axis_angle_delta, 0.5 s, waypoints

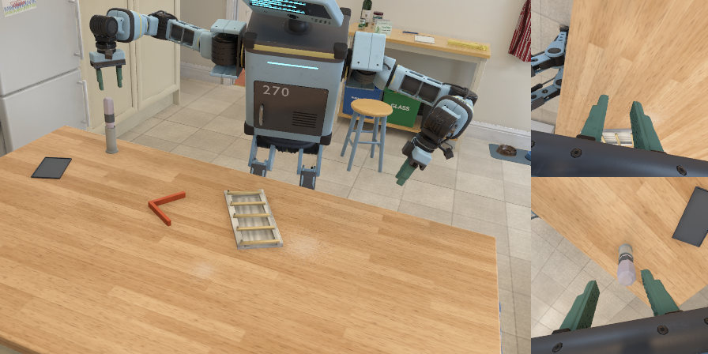R 167 -642 1032, 0 4 -100, 67 -74 -3, 56. L 422 383 951, 0 -35 -94, 100 -3 1, 30. Base. Camera 1815 101 1665, -87 -8 -48, -14 99 8

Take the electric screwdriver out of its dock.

right position: -1.1 -1.8 -2.8; rotation: -0.83 0.07 -0.55 0.9
left position: 0.0 0.0 0.0
base: 0.1 -0.1 0.0
